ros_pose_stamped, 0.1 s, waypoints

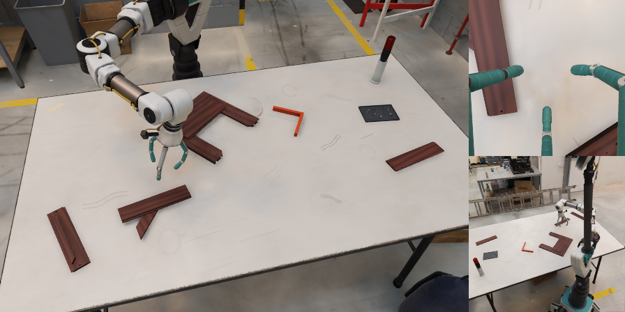R 574 -546 820, -15 -23 -96, -61 79 -9, 80, tips 0 -46 199, 40 24 200, -40 23 200. Base. Camera 1303 -908 1783, -47 46 -76, 69 73 1
pose: {position: {x: 0.5738, y: -0.5463, z: 0.8198}, orientation: {x: 0.313, y: -0.940, z: 0.085, w: 0.108}}
gripper: {position: 0.0796}
thumb: {thumb_x: 0.0000, thumb_y: -0.0460, thumb_z: 0.1993}
index: {index_x: 0.0404, index_y: 0.0237, index_z: 0.1996}
middle: {middle_x: -0.0395, middle_y: 0.0230, middle_z: 0.1996}
base: {forward: 0.0000, left: 0.0000, turn_left: 0.000}

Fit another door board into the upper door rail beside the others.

pose: {position: {x: 0.6083, y: -0.6135, z: 0.8175}, orientation: {x: 0.063, y: -0.986, z: 0.137, w: 0.071}}
gripper: {position: 0.0802}
index: {index_x: 0.0402, index_y: 0.0237, index_z: 0.1996}
middle: {middle_x: -0.0395, middle_y: 0.0226, middle_z: 0.1990}
base: {forward: 0.0002, left: -0.0004, turn_left: 0.001}
